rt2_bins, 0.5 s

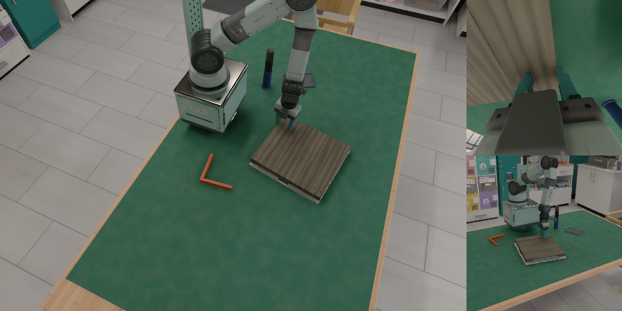R 308 43 55, -1 0 -100, -98 19 1, 51. Camera 463 -848 1108, -23 51 -83, 91 41 0

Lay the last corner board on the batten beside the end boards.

0 128 128 128 129 128 128 76
